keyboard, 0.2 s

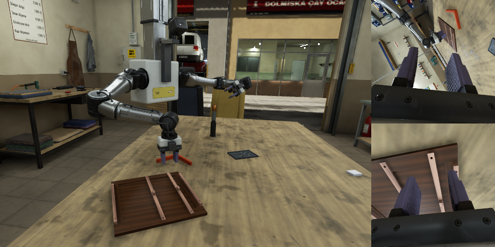R -63 387 864, 0 100 0, 94 -1 35, 44. L 300 154 1456, -77 37 -52, 56 78 -27, 44. Base. Camera 1235, 1 25 97, 100 -2 0

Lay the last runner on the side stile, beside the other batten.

R> r9 L> r9
